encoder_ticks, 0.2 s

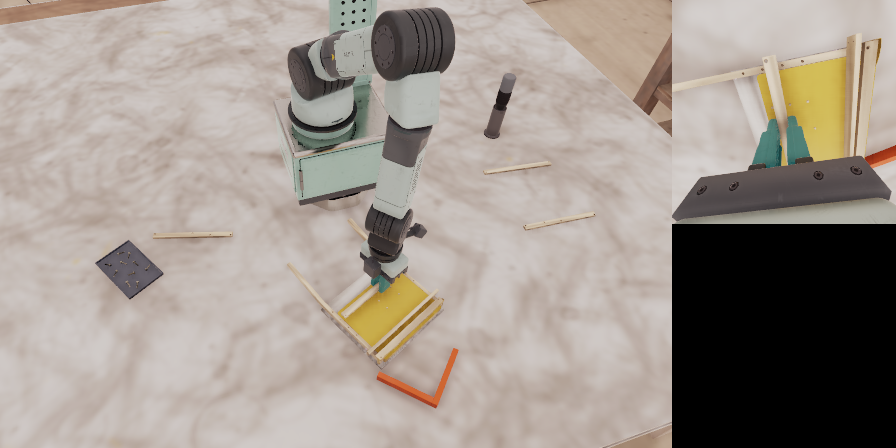R joints -13 48 -11 126 53 10 18, 370 -7 58, 0 0 -100, 90 43 0, 14. Camera 901 -280 1010, -59 19 -78, 30 95 0
1897,2598,1921,3479,2652,2164,2251,14

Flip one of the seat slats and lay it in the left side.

1936,2605,1948,3485,2654,2140,2226,9
